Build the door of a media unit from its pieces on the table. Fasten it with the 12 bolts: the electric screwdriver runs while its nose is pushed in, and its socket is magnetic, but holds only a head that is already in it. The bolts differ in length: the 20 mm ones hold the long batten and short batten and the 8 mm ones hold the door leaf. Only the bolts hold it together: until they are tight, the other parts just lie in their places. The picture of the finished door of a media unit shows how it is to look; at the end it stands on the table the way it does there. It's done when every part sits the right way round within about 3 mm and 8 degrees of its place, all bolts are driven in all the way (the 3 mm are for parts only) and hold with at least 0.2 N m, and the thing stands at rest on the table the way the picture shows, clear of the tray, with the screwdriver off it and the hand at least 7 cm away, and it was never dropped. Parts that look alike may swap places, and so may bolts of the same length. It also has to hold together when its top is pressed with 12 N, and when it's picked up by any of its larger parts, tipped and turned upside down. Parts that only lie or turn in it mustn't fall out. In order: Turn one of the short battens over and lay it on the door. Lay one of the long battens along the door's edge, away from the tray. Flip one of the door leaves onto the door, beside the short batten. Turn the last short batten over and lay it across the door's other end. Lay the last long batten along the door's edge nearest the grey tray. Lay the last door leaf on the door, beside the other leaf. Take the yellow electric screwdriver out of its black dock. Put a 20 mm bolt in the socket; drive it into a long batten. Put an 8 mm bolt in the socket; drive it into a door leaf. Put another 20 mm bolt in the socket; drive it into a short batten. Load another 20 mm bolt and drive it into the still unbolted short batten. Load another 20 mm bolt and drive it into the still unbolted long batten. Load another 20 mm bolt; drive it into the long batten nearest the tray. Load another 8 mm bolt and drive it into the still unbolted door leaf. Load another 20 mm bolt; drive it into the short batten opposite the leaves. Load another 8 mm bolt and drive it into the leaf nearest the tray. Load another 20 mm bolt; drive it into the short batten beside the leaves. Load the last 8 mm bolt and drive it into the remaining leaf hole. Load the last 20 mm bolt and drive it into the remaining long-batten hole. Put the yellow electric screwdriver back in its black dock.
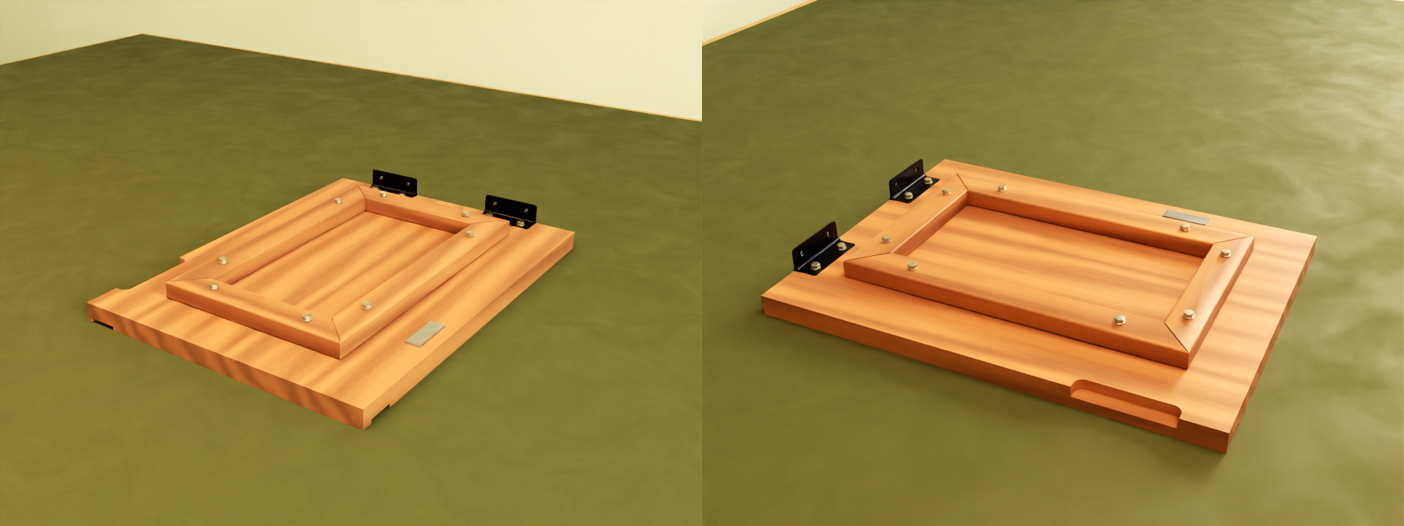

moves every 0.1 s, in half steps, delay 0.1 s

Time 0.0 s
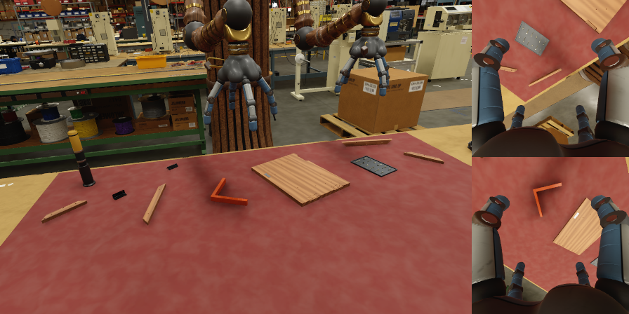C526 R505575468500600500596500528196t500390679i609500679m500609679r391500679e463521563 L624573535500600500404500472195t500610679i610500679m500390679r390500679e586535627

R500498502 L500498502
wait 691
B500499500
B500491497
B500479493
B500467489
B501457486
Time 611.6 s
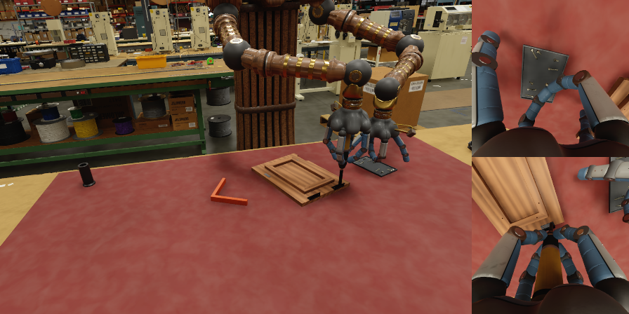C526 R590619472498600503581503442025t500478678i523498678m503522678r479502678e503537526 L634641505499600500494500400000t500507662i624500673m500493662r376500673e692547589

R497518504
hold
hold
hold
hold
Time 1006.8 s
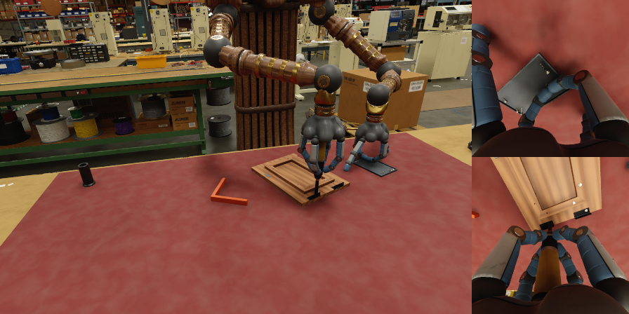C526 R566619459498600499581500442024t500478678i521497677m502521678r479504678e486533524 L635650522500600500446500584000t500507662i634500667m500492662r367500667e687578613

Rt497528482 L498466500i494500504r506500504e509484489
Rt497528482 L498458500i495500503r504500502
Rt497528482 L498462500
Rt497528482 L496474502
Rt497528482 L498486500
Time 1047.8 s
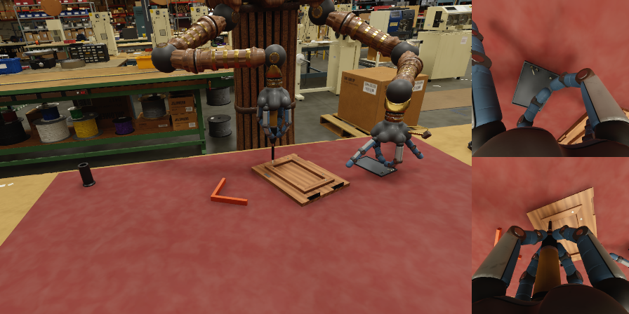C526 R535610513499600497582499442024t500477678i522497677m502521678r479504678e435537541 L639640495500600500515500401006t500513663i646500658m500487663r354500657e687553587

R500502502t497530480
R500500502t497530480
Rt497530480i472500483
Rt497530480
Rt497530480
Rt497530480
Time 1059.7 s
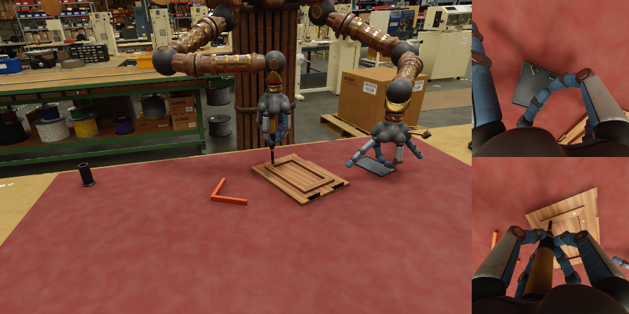C526 R535615513499600497581499442026t500474680i515506674m496520677r473502681e435540542 L639640495500600500515500401006t500513663i646500658m500487663r354500657e687553587

Rt501508496m501498499r513497494
Rm500499499r512497495
Rt500507497r511496496
Rt500506497i501499500m499499499r510496496
Rr509496496
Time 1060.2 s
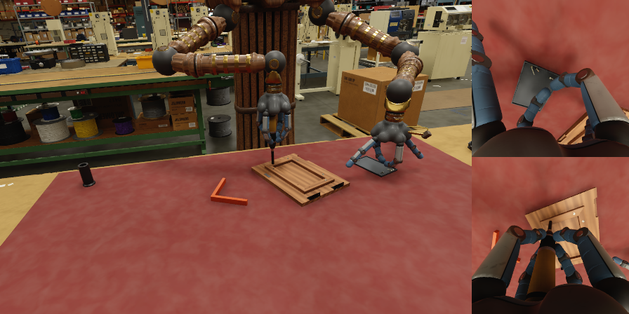C526 R535615513499600497581499442028t500475680i520501677m499522678r474503680e435540542 L639640495500600500515500401006t500513663i646500658m500487663r354500657e687553587

hold
R498500502502500496500t500505498m500499500r508496497
R498498500507500491500e489506509
R498498500507500491500
Rm499498499
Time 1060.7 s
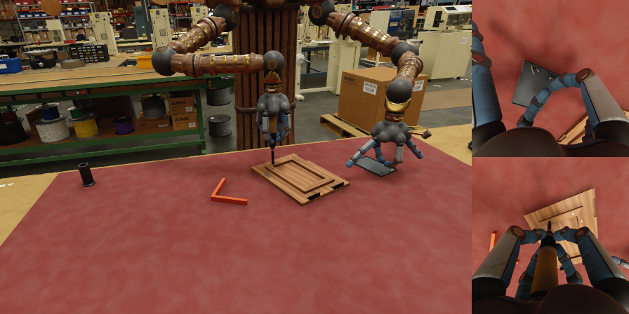C526 R535615514502600499581498442029t500475680i521500677m500522678r475504680e433541543 L639640495500600500515500401006t500513663i646500658m500487663r354500657e687553587

R500502502i500500501
R500504502r507497497
R498506502
R498504502i500500499
hold
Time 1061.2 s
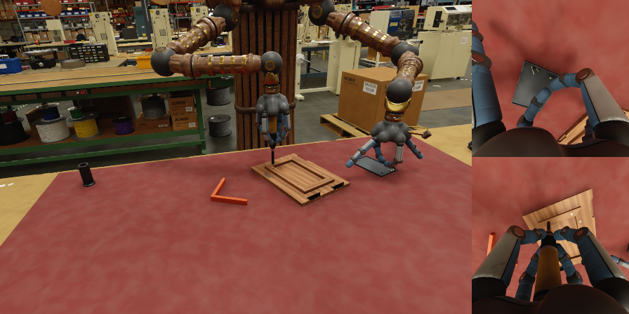C526 R535615513504600501581497442028t500475680i522500678m500522678r475504680e433542544 L639640495500600500515500401006t500513663i646500658m500487663r354500657e687553587

hold
Rm499498499r506496498
hold
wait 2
R500504502t500504498m499498499r505497498
Rt500501499m500499499r502499499
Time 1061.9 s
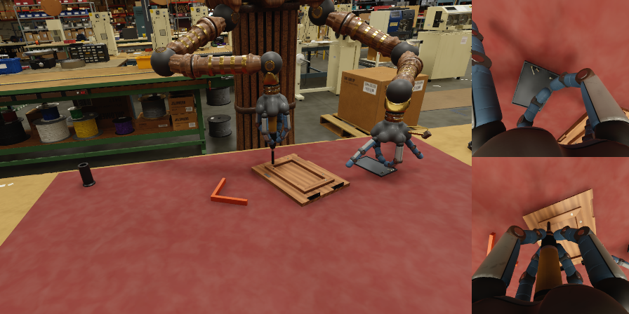C526 R535615513504600501581497442028t500475680i522500678m500522678r476505680e433542544 L639640495500600500515500401006t500513663i646500658m500487663r354500657e687553587

Rt500499500i501500500m500501500r499500500
Rt500498500i501500500m500501500r498499500
Rt500498500i502500500m500502500r498499500
Rt500497500i503500500m500503500r497499500
Rt500495500i506500500m500505500r494499500
Rt500494500i508500501m500507501r493497500
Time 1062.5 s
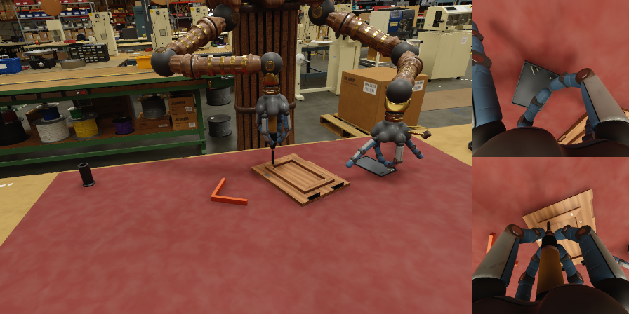C526 R535615513504600501581497442036t500470680i526500678m501526678r472504679e433542544 L639640495500600500515500401006t500513663i646500658m500487663r354500657e687553587

Rt500496499i506500501
Rm499504500r497497499
hold
R498502500500500502500r500498500
R498500498499500506500t500501500m500501500r500499500
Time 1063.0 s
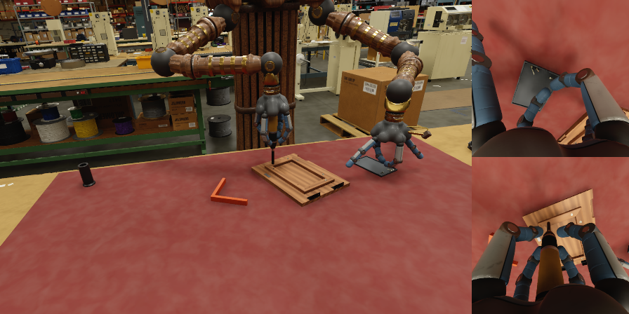C526 R535615513504600501581497442046t500467679i532500678m500532678r467501679e433542544 L639640495500600500515500401006t500513663i646500658m500487663r354500657e687553587

Ri501500500
R498500500498500502500
hold
Rt500504500i496500500m500496500r505500500
R498502502t500505500
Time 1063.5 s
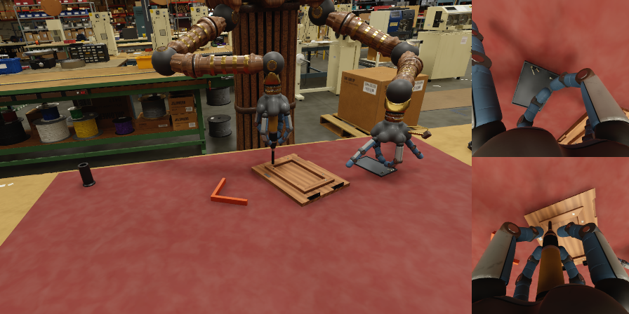C526 R535615513501600500582499442045t500468679i533500678m500532678r467500679e434541543 L639640495500600500515500401006t500513663i646500658m500487663r354500657e687553587

Rm500496500r505500500
Rt500505500i496500500m500496500r505500500
Rt500505500i496500500m500496500r505500500
Rt500505500i496500500m500496500r505500500
Rt500499500i495500500m500495500r505500500
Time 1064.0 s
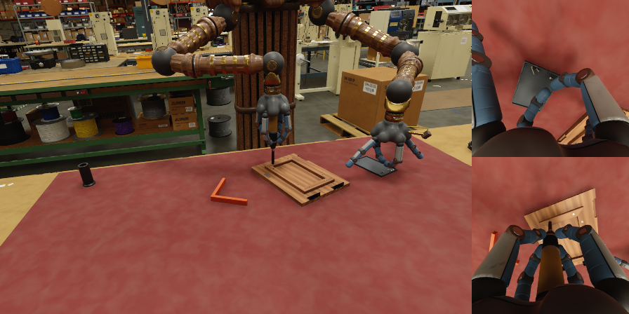C526 R535615513501600500582499442032t500475679i526500679m500526679r475500679e434541543 L639640495500600500515500401006t500513663i646500658m500487663r354500657e687553587

Rt500499500i495500500m500495500r506500500
Rt500501499i499500500m500499500r502500499
Rt500512495i487500493m500487493r515500492
Rt500521489i472501483m500473483r528500482
Rt500528483i462501473m500463473r539500472
Ri463500474
hold
Rm500464475
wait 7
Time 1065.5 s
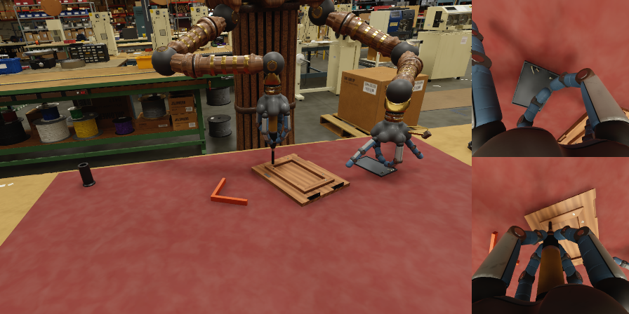C526 R535615513501600500582499442025t500478678i523500678m500522678r479500678e434541543 L639640495500600500515500401006t500513663i646500658m500487663r354500657e687553587

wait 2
R490502503499500492500
R478504503498500482500
R468504504497500472500
R464504506496500468500i463501475r537500474e425536580
R463506507498502466500
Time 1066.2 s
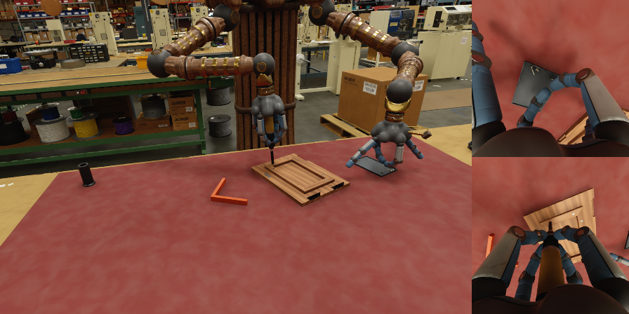C526 R531616513512599499581490442025t500478678i523500678m500522678r479501678e425545551 L639640495500600500515500401006t500513663i646500658m500487663r354500657e687553587

R464508504498502468500
R468508504496500470500
R474508503497500474500
R482502504498500484500
R492494503497500492500t500526483
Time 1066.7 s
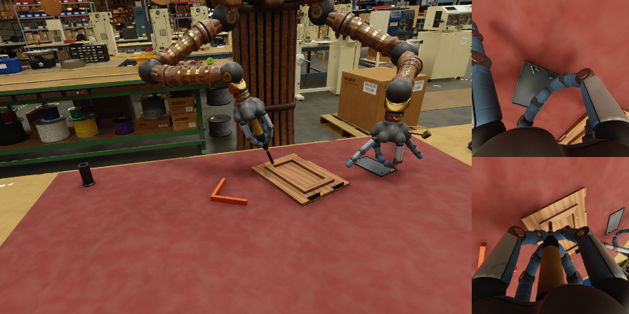C526 R524617514539592497574466442025t500478678i523500678m500522678r479501679e409555574 L639640495500600500515500401006t500513663i646500658m500487663r354500657e687553587

R504480502
R514470502
R512476503500500500500
hold
R500494502
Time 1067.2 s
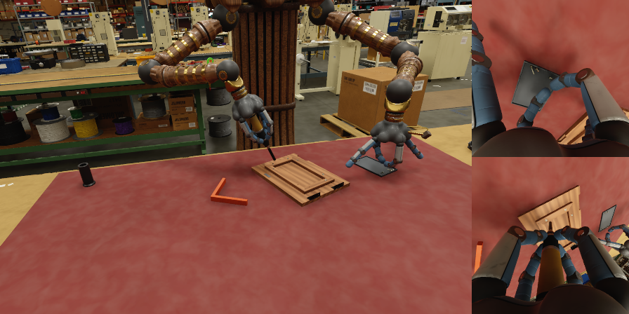C526 R525613514543590496573463443025t500478678i523500678m500522678r479501679e408556575 L639640495500600500515500401006t500513663i646500658m500487663r354500657e687553587

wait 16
Ri464501475
hold
hold
hold
Rt500527483
Rr537501474
hold
hold
hold
hold
hold
hold
hold
hold
hold
hold
hold
hold
hold
Rt500527482
hold
hold
hold
hold
hold
hold
Rm499464475
Rr536501475
hold
hold
Ri464501475
hold
hold
hold
hold
hold
hold
hold
hold
hold
hold
hold
hold
hold
L500500502
L500504502500498500500
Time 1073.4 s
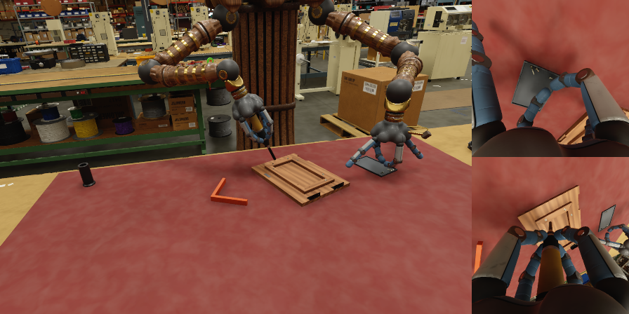C526 R525613514543590496573463443025t500478678i523500678m500523678r478501679e408556575 L639640495500600500515500401006t500513663i646500658m500487663r354500657e687553587

L498512502500494500500
L498520502500492500500
L498526502498490500500
L498526502498490500500
L498524502500492500500
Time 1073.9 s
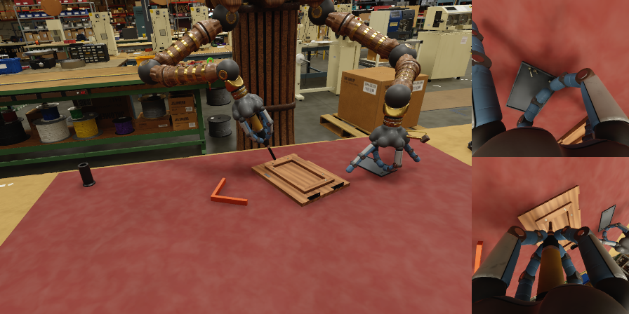C526 R525613514543590496573463443025t500478678i523500678m500523678r478501679e408556575 L639646495499600500523500403006t500513663i646500658m500487663r354500657e685557587

L500518502500494498500
L500512502
L500506502
hold
Rm500464475
Lt500501500
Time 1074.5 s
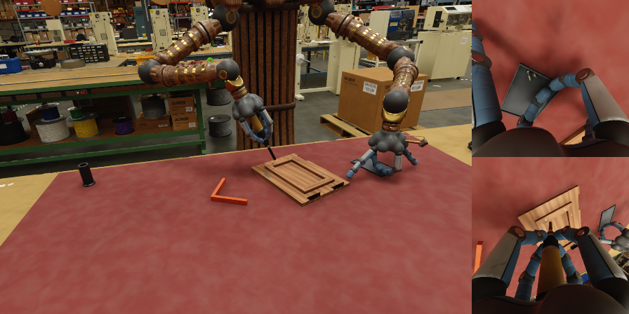C526 R525613514543590496573463443025t500478678i523500678m500523678r479501679e408556575 L639649495500600500525500403005t500512663i646500658m500487663r354500657e684558587

Ri464502475
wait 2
Lt500499501m500502500
Lt500496501m500505500
hold
Lt500495500m500505499
Lt500499499i499500500m500503497r501500501
L501500506t500499498i497500503m500504496r504500504
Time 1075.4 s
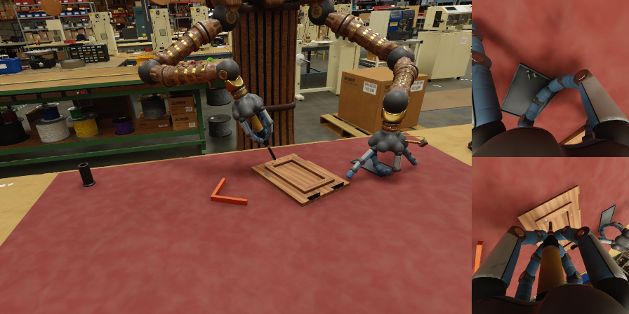C526 R525613514543590496573463443025t500478678i523501678m500523678r479501679e408556575 L638649495500600500525500403000t500509664i646500658m500490665r354500657e684558587

L501502508i495500504r505500505
L499500512i497500503r507500506
L500500514i497500502r507500505
L500500516i495500503r504500503
L500500516i496500503r505500503
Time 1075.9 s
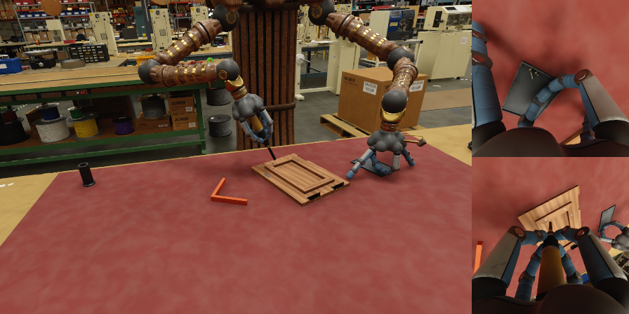C526 R525613514543590496573463443025t500478678i523501678m500523678r479501679e408556575 L638650497500600500525500403000t500510663i639500663m500490663r363500665e685559589

L499500512i494500504r505500503
L499500508m500503498
hold
Lr501500501
hold
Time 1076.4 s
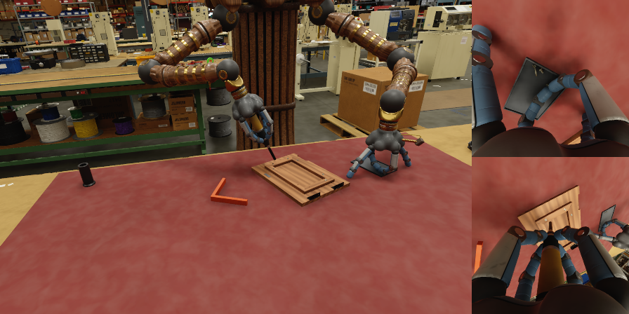C526 R525613514543590496573463443025t500478678i523501678m500523678r479501679e408556575 L638650499500600500525500403000t500509662i633500668m500492662r367500667e686560590

hold
Rr536502475 Li499500501
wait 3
Rt500528481
Lt500501500i504500497m500499500r496500497
Lt500503500i509500493m500496500r492500494
Lt500504501i512500491m500495501r491500493
Li510500492r490500492
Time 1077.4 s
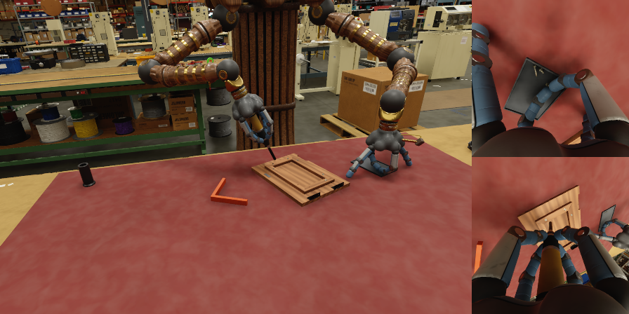C526 R525613514543590496573463443025t500478678i523501678m500523678r479501679e408556575 L638650499500600500525500403001t500511662i638500664m500490662r362500664e686560590

hold
hold
Li502500498
Li503500497
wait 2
Li504500496
hold
L500496502
L500494502
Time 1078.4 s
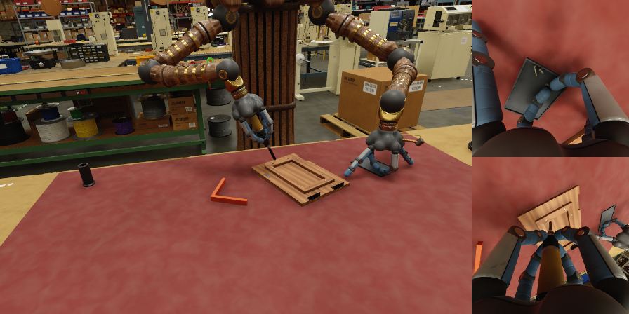C526 R525613514543590496573463443025t500478678i523501678m500523678r479501679e408556575 L638650499500600500525500403006t500513663i643500660m500487663r354500658e686560590

L500486502
Rm499464475 L498476502e503486494
L498468502
L496462502
L496466502
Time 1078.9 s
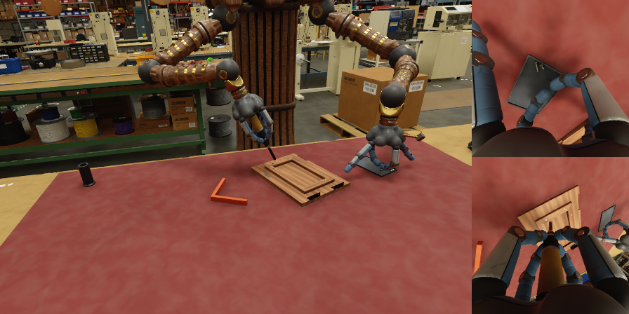C526 R525613514543590496573463443025t500478678i523501678m500523678r478501679e408555575 L638644499501600500525500403007t500513663i643500660m500487663r354500658e687557590

L498474500
L498486502
hold
hold
hold
hold
L500498502
hold
hold
hold
Rr535502476
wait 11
Rm500464475
hold
hold
hold
hold
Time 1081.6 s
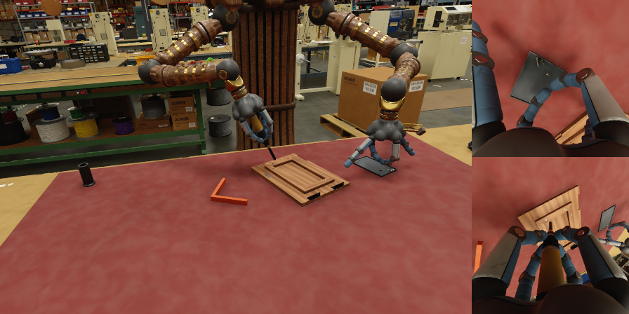C526 R525613514543590496573463443025t500478678i523501678m500523678r478501679e408555575 L637640499500600500525500403007t500513663i643500660m500487663r354500658e688555589

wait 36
L502504502
L502510502
L504518502500502502500
L506524501
L506526503500502500500
L506526503
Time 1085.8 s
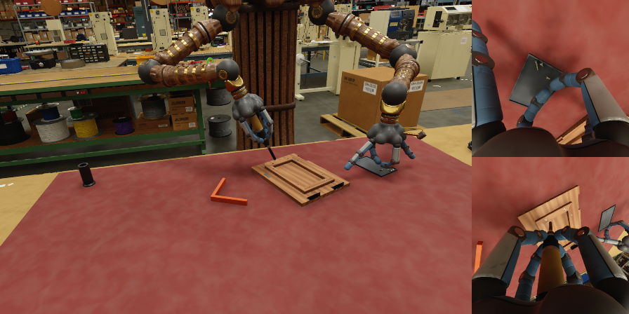C526 R525613514543590496573463443025t500478678i523501678m500523678r478501679e408555575 L638644499499600500524500403007t500513663i643500660m500487663r354500658e688557590

L504520503498502500500
L502516502
L500510502
hold
L500500502
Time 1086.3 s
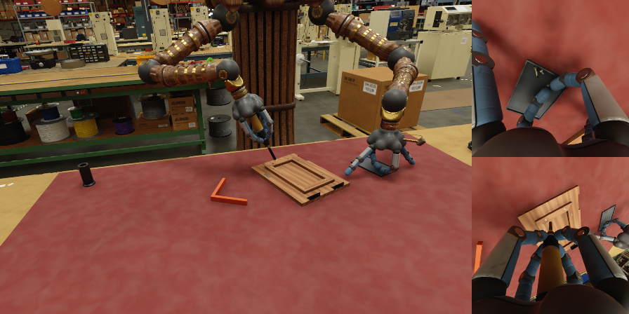C526 R525613514543590496573463443025t500478678i523501678m500523678r478501679e408555575 L639650499499600500523500403007t500513663i643500660m500487663r354500658e687559591

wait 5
Rm499464475 Lt500495500i503500498m500505500
hold
Lt500495500m500505500
Lt500499499i501500499m500502499r501500501
Lt500499499i498500502m500502499r503500502
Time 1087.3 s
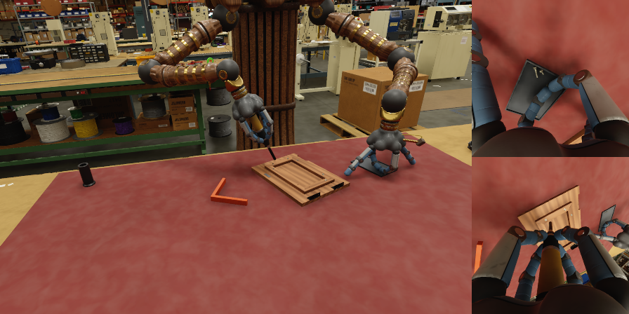C526 R525613514543590496573463443025t500478678i523501678m500523678r478501679e408555575 L639650499500600500523500403000t500508663i645500658m500491663r354500658e687559591

Lt500499499i496500503r504500503
Li496500504m500502499r504500503
Li497500503r502500502
Li498500502r502500502
Li500500499
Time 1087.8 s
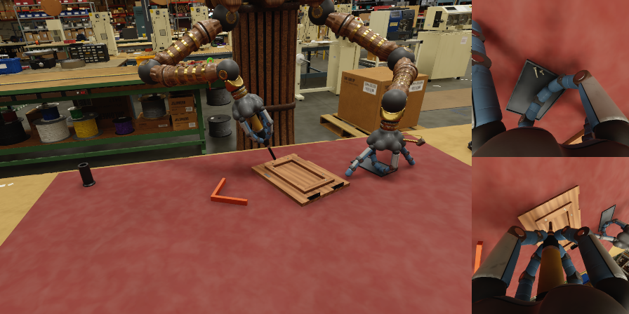C526 R525613514543590496573463443025t500478678i523501678m500523678r478501679e408555575 L639650499500600500523500403000t500508663i642500661m500492663r359500661e687559591

Rr535502477 Lt500498499i501500499m500502498
Lt500497498i498500501m500504497r505500504
Li492500506r508500506
Lt500497498i492500506r508500506
Li492500506r508500505
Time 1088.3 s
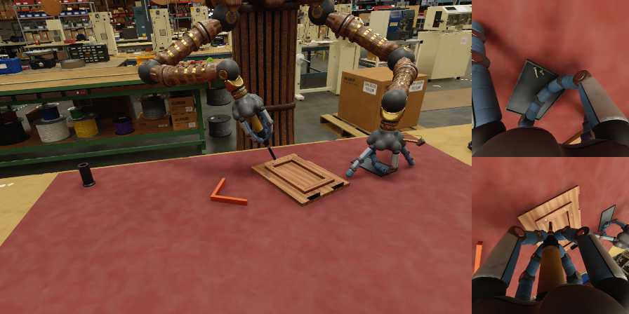C526 R525613514543590496573463443025t500478678i523501678m500523678r478501679e408555575 L639650499500600500523500403000t500508663i637500665m500492663r365500666e687559591

L500496502i492500505r507500505
L500492502i492500505m500505497r507500504
L500484502r506500504
L500476502i494500503r504500502
Rt500528480m500464475 L500468504i496500502r502500501e505480491
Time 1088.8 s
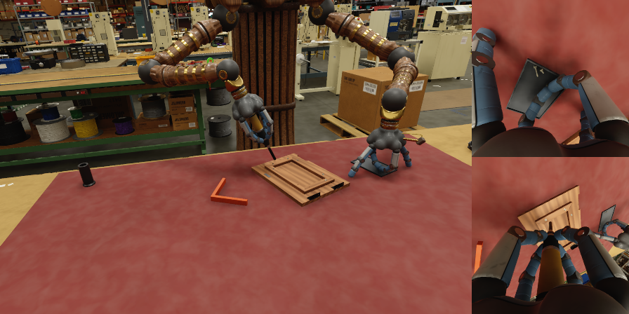C526 R525613514543590496573463443025t500478678i523501678m500523678r478501679e408556575 L639648499500600500523500403000t500508663i628500671m500492663r374500672e687559591

L500464504
Ri465502476 L500470502r501500500
L500480502
L500488502
Rt500528481
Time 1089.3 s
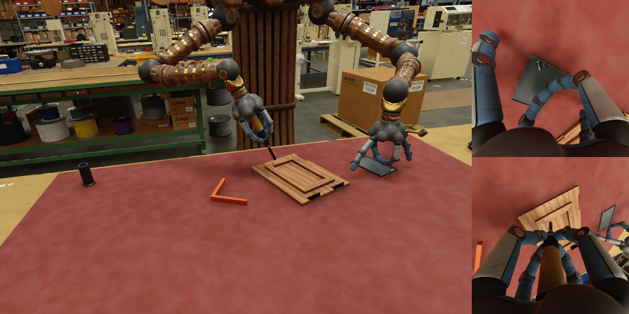C526 R525613514543590496573463443025t500478678i523501678m500523678r478501679e408555576 L639641499500600499523500403000t500508663i624500673m500492663r377500673e689555590

hold
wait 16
L500496502
L500490500
L498480500
L496466502502496502500
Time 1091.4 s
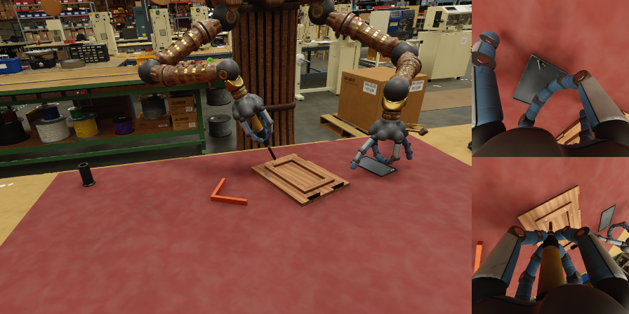C526 R525613514543590496573463443025t500479678i523501678m500523678r478501679e408555575 L639639499500600500523500403000t500508663i624500673m500492663r377500673e689554590

L495454507502488504500
L489444511505474507500
L482442518509462511500
L475452523514452514500
L469464530516442518500e497516506
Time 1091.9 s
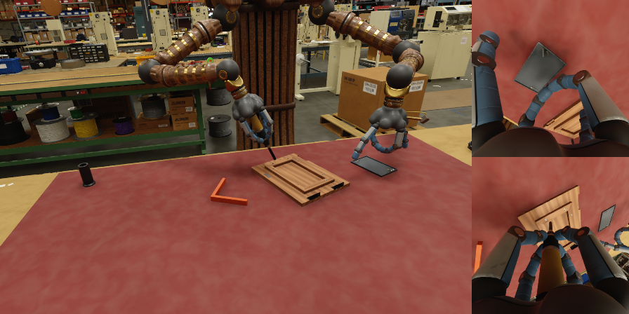C526 R525613514543590496573463443025t500479678i523501678m500523678r478501679e408555576 L636627501494600503541505409000t500508663i624500673m500492663r377500673e691552591

L470478532520436518500
L470490532524436517500
L468496532526438517500
L470500532528438515500
L470500532530438515500e488534514
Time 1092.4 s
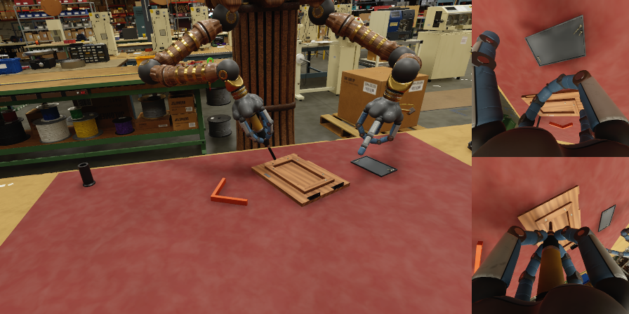C526 R525613514543590496573463443025t500479678i523501678m500523678r478501679e408555575 L627622509474596512581529449000t500508663i624500673m500492663r377500673e689560595

L467500530532440512500
L467500530536442512500
L468500532538442512500
L470498532539444509500e486530514
L470498532543446509500
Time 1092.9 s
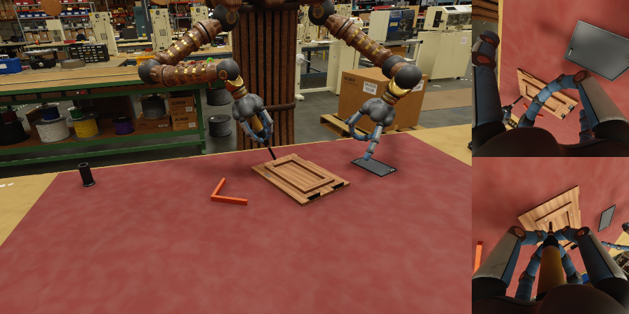C526 R525613514543590496573463443025t500479678i523501678m500523678r478501679e408556575 L617622517454586520589544512000t500508663i624500673m500492663r377500673e686571601

L469498530545448509500
L467496530547450506500
L468492532549452504500e485522512
L468492534551454506500
L470492532553456506500
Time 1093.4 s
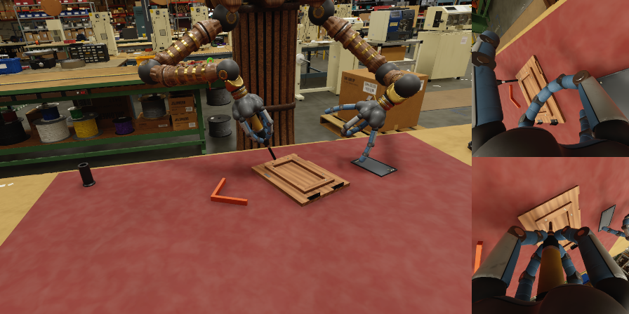C526 R525613514543590496573463443025t500479678i523501678m500523678r478501679e408556575 L608620526437573528566530569000t500508663i624500673m500492663r377500673e682579606

L470492532553458504500
L473492527547464502500e490518513
L476494521539472503500
L484496516529482503500
L489496511518488502500
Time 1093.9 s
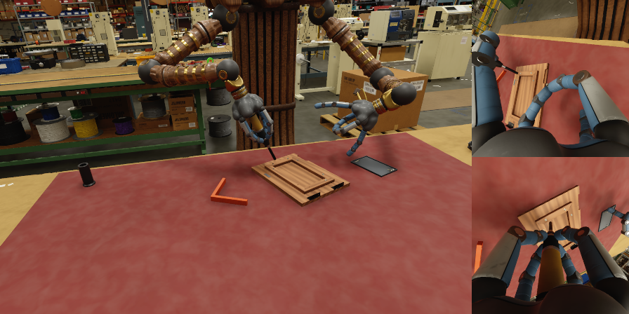C526 R525613514543590496573463443025t500479678i523501678m500523678r478501679e408556575 L599618533423556532533491594000t500508663i624500673m500492663r377500673e678586612

L497496506508494501500
hold
L500500502
hold
hold
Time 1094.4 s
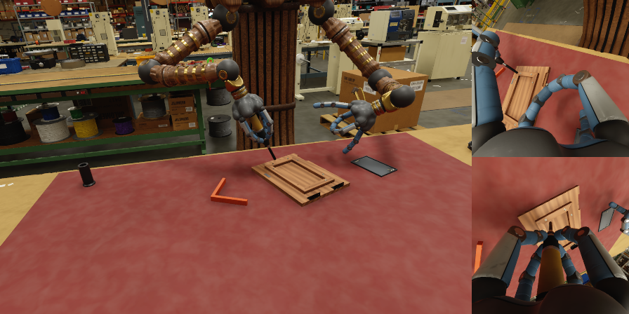C526 R525613514543590496573463443025t500479678i523501678m500523678r478501679e408556575 L598617534422554532529486595000t500508663i624500673m500492663r377500673e678586613

hold
hold
hold
hold
hold
hold
hold
hold
hold
Lm500505496
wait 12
R500492502 L500498502504504500500
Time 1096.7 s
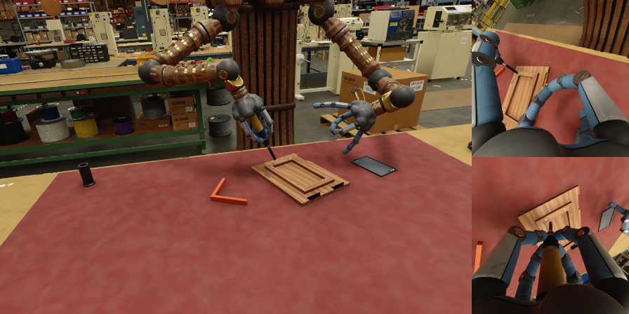C526 R525613514543590496573463443025t500479678i523501678m500523678r478501679e408556575 L598618534422554532529486595000t500508663i624500673m500492663r377500673e678586613

R500484504 L500498502508510499500
R505472509502502496500e498490496 L500500500510518499500
R515464520503506492500 L500500500514522498500e496462434
R524456535504508485500 L500500502514522498500e502450431
R534452550505512477500 L502500502512518499500e504446437
